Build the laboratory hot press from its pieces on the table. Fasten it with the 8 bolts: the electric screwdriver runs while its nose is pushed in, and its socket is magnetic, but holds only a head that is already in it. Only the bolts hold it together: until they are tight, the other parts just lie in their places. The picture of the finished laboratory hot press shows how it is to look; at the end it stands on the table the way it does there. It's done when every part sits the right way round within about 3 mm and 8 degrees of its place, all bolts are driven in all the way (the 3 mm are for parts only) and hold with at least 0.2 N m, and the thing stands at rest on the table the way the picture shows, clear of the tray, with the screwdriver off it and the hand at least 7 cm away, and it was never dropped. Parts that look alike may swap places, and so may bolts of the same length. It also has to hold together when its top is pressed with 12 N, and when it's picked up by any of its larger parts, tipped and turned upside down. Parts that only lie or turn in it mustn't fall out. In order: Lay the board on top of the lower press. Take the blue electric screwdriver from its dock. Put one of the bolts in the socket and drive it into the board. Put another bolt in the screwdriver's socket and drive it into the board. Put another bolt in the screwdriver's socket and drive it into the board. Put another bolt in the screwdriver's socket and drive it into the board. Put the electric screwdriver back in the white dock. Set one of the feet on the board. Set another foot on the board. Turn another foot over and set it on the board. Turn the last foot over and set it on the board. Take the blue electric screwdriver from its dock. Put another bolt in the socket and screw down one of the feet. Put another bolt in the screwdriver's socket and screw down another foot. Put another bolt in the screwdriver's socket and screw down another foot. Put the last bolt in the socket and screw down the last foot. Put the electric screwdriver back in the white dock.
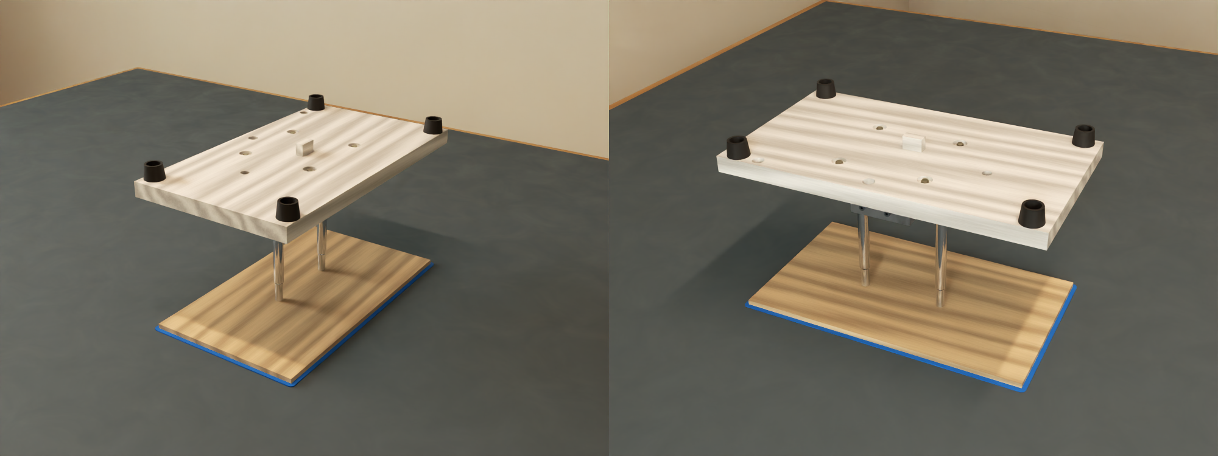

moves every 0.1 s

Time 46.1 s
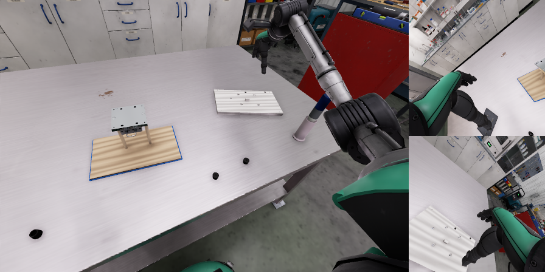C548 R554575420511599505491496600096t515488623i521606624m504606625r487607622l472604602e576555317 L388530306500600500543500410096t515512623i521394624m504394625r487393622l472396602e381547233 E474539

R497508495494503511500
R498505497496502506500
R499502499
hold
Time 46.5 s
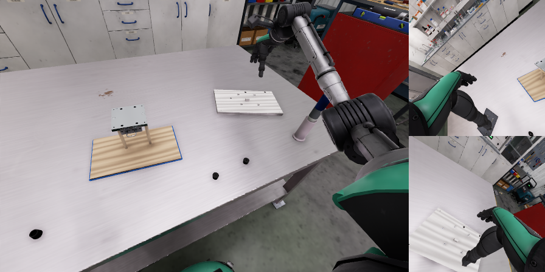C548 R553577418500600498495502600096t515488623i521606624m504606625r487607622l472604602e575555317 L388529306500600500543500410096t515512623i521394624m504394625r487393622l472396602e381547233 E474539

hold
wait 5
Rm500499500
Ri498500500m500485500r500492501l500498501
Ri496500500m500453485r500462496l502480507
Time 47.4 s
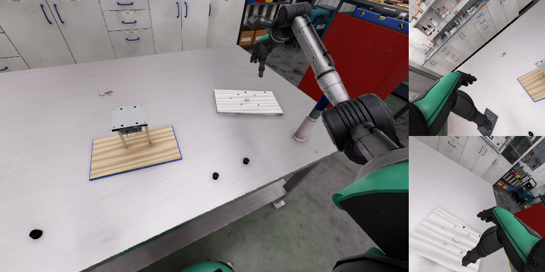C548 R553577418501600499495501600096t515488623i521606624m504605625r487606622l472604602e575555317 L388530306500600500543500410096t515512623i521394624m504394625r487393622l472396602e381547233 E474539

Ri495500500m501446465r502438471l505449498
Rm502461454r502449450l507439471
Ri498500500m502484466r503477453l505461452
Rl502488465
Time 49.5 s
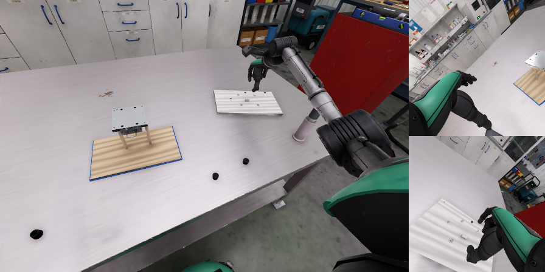C548 R553600418500600498494502600035t516511616i516579612m506543575r490540566l478539560e576562314 L386545310500599517514517402096t515512623i521394624m504394625r487393622l472396602e378555216 E474539

R500533499500500500500t501510488i501490493 L494529506510516501500
R499526499t501512493i501490498 L494528506510515501500
R500520499t500510498i500495500 L496525505509515500500
R500514500t501509500i501495500 L496521505507513500500
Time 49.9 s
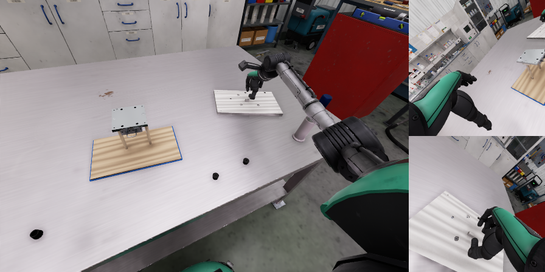C548 R553610418500600498494502600017t517524607i517569608m506543575r490540566l478539560e575566312 L384556313504595530491530405096t515512623i521394624m504394625r487393622l472396602e381563206 E474539

R500507500t499497500i500498499r500500499 L497517504506510501500
Rt500501498i501493497m500500497r500500498l501500498 L498512503504506501500
Rt500509496i502487495r500500497l501500497
Rt502516494i503484493m500500497r500500497
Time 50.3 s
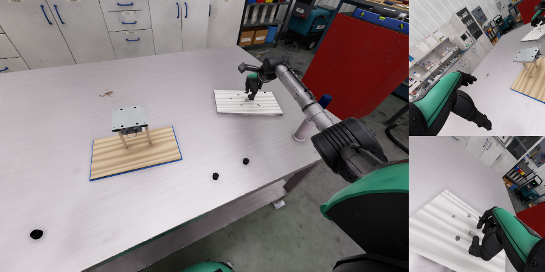C548 R553611418500600498494502600010t517528605i518561605m506543572r490540564l479539558e575567312 L383560314506594534484534407096t515512623i521394624m504394625r487393622l472396602e382567204 E474539

Rt502513496i502490496m500500497r500500497l501500497
Rt500495503i498510505m500500502r500500502l500500502
Rt499490504m500500502r500500502l500500502
Rt499491504m500500502
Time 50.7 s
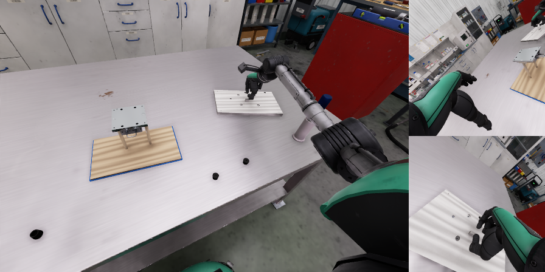C548 R553611418500600498494502600008t517530605i518564607m507543572r490540565l479539558e575567312 L383560314506594534484534407096t515512623i521394624m504394625r487393622l472396602e382567204 E474539

Rm500500502r500500502l500500502
hold
Rl500500501
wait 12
R500500500
R499506500
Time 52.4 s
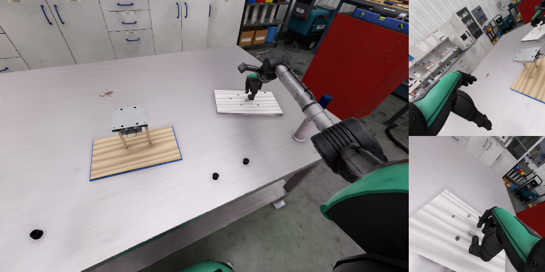C548 R553612418500600498494502600011t517528607i517565608m507543574r490540566l479539560e575567312 L383560314506594534484534407096t515512623i521394624m504394625r487393622l472396602e382567204 E474539

R497514500
R497516500
R499513500
R500510500
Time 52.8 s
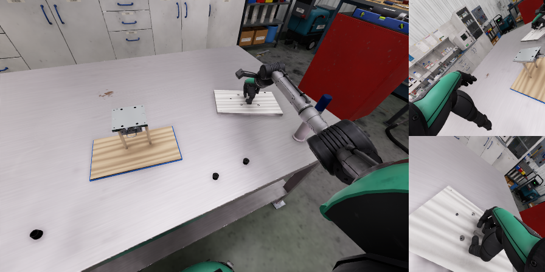C548 R552618418500600498494502600011t517528607i517565608m507543574r490540566l479539560e573568312 L383560314506594534484534407096t515512623i521394624m504394625r487393622l472396602e382567204 E474539

R500508500
R500504500
hold
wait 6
R500500500
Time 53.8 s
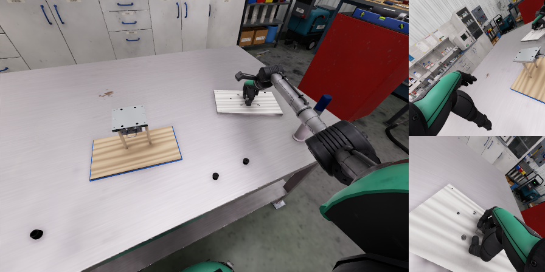C548 R552619418500600498494502600011t517528607i517565608m507543574r490540566l479539560e572569312 L383560314506594534484534407096t515512623i521394624m504394625r487393622l472396602e382567204 E474539

R500501500
hold
R500502499
R500502499
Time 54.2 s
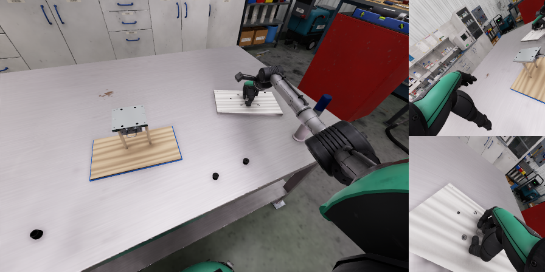C548 R552620418500600498494502600011t517528607i517565607m507543574r490540566l479539560e572569312 L383560314506594534484534407096t515512623i521394624m504394625r487393622l472396602e382567204 E474539

R500502500
hold
Ri500501501
R500502500
Rt500501500
Ri500500501
Rt501508497i501494498m500500498r500500498l500500499
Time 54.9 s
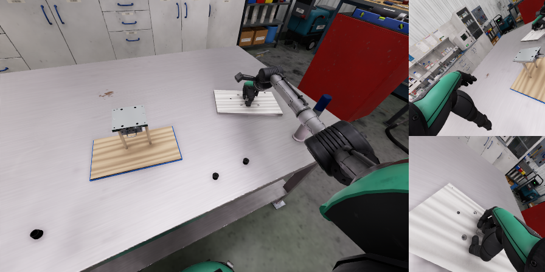C548 R552620418500600499494501600010t517529606i518565607m507543574r490540566l479539560e572569312 L383560314506594534484534407096t515512623i521394624m504394625r487393622l472396602e382567205 E474539

Rt501514494i502488495m500500497r500500497l500500497
Rt502516492i503485492m500500497l501500497
Rt501511495i502490495m500500497r500500497l501501497
Rt501508497i501491497m500500497r500500497l501501498
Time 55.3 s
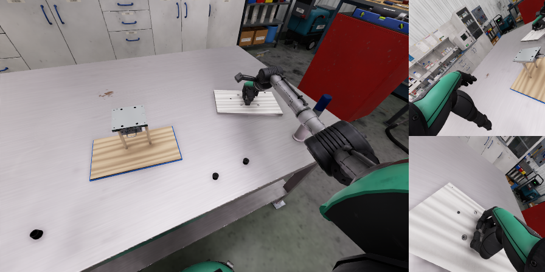C548 R552621418500600498494502600000t519538603i520558605m507543570r491540562l479540556e572569312 L383560314506594534484534407096t515512623i521394624m504394625r487393622l472396602e382567204 E474539

Rt501509496i501490496m500500497r500500497l500500498
Rt501510496i502489495m500500497r500500497l500500498
Rt501511495i502488494m500500497l500500498
Ri501488494m500500497r499501497l500501498
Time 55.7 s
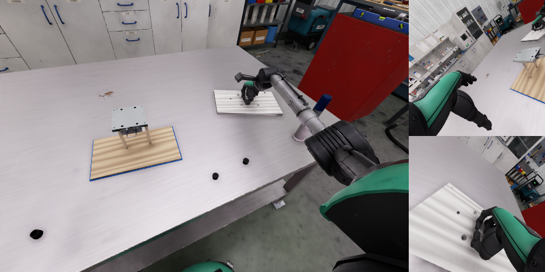C548 R552620418500600499494501600000t519539604i521557606m507543566r491540559l479540553e572569312 L383560314506594534484534407096t515512623i521394624m504394625r487393622l472396602e382567205 E474539

R500500500t500508496i499490495m500500497l500501498
Rt500505498i499493497m500501498
Rt500503499i499496498r500501499l500501499
Rt501501500i500497499m500501499l500501499
Rt501500500i500498499m500501500r500502499
R500500500m500500501r500501501l500500501
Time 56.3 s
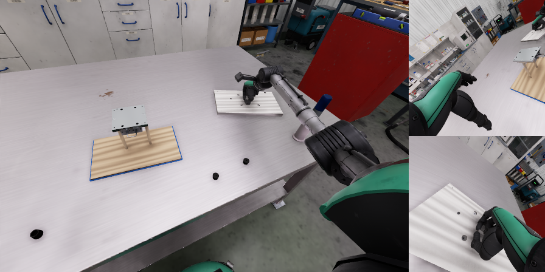C548 R552620418500600498494502600000t518537605i519557607m507545563r490542557l478542551e572569312 L383560314506594534484534407096t515512623i521394624m504394625r487393622l472396602e382567205 E474539

R500499500m500500502
Rt500502499i500497499l501499502
Rt501507496i502493496m500500502r500500501
Rt502513493i503488493m500500501
Rt502514492i503486491m500500499r500500499l500500499
Rt502515492i503485491l500501498
Rm500501498r500501498
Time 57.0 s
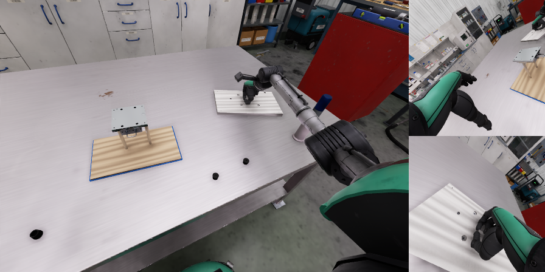C548 R552620418500600498494502600000t518538605i519557607m507544565r490542558l478541552e572569312 L383560314506594534484534407096t515512623i521394624m504394625r487393622l472396602e382567204 E474539

hold
Ri503485490m500500499
Rt501515491
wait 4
Re494507498
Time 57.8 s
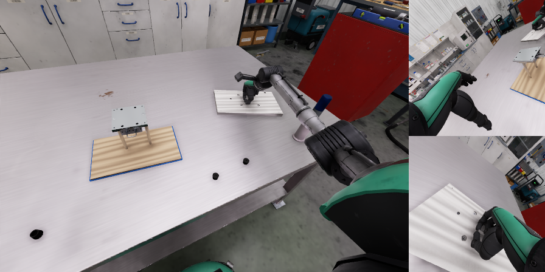C548 R552620418500600498494502600000t518538605i518557608m507545563r490543556l478542551e572569312 L383560314506594534484534407096t515512623i521394624m504394625r487393622l472396602e382567204 E474539

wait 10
Ri504484489
hold
hold
hold
hold
hold
hold
R500498499
